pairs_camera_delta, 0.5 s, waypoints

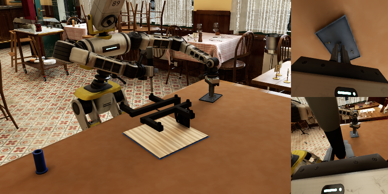R 36 -135 1439, 50 -9 86, 86 12 -49, 29. L 418 -16 1808, 4 93 37, -22 -35 91, 8. Base. Camera 690, -4 -93 -37

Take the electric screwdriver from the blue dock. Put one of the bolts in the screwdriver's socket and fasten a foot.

R: position x=+0 y=-13 z=-5 rotation rx=+0.0 ry=-0.1 rz=+0.3 grip=-29 | L: position x=+0 y=+0 z=+0 grip=+1 | base forward=+0 left=+0 turn_left=+0.0
